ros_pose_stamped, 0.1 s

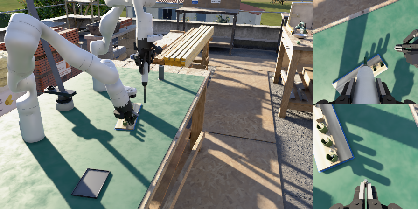R 499 -195 98, 8 44 -89, 99 -17 0, 2. L 519 -51 310, 0 -2 -100, -34 -94 1, 32. Camera 958 -1223 702, -28 86 -42, 95 31 1
right_pose: {position: {x: 0.4993, y: -0.1955, z: 0.0984}, orientation: {x: -0.744, y: -0.628, z: -0.177, w: 0.147}}
right_gripper: {position: 0.0024}
left_pose: {position: {x: 0.5191, y: -0.0508, z: 0.3099}, orientation: {x: 0.985, y: -0.174, z: 0.004, w: 0.007}}
left_gripper: {position: 0.0320}

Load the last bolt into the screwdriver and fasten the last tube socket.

right_pose: {position: {x: 0.5025, y: -0.1678, z: 0.1025}, orientation: {x: -0.717, y: -0.599, z: -0.274, w: 0.228}}
right_gripper: {position: 0.0012}
left_pose: {position: {x: 0.5191, y: -0.0508, z: 0.3110}, orientation: {x: 0.985, y: -0.174, z: 0.003, w: 0.007}}
left_gripper: {position: 0.0000}
